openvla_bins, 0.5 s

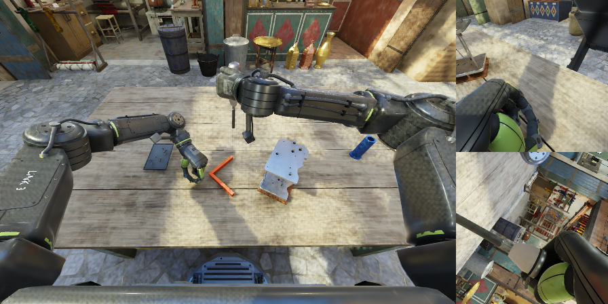R 31 -208 507, 35 -48 80, -94 -20 29, 0, tips 15 42 123, 21 48 124, 4 46 122, -12 47 122, -27 89 109. L -130 110 596, -14 92 37, -91 -27 33, 0, tips 18 -39 106, 20 -51 108, 7 -45 63, -10 -43 56, -22 -42 51. Base. Head 0 50. Camera 575, 0 -64 -77

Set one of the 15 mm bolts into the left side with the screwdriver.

128 128 128 128 128 128 0 128 128 128 128 128 128 128 128 128 128 128 128 128 128 128 126 124 128 114 101 110 1 128 128 128 128 128 128 128 128 128 128 128 128 128 128 128 128 128 128 128 128
